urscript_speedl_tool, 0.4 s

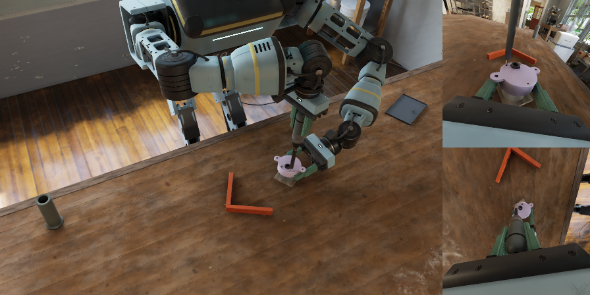R 213 732 788, 0 100 1, -59 -1 81, 30. L 220 930 821, -87 25 -43, -44 0 90, 68. Base. Camera 1727, 1 72 70, 100 -1 0

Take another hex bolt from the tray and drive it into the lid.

speedl(in_tool([0.001, -0.001, 0.009, 0.00, 0.00, 0.00]), a=5) # right
rq_move(254) # right
speedl(in_tool([0.000, 0.000, 0.000, 0.00, 0.00, 0.00]), a=5) # left
rq_move(112) # left
set_base([0.000, 0.000, 0.000])
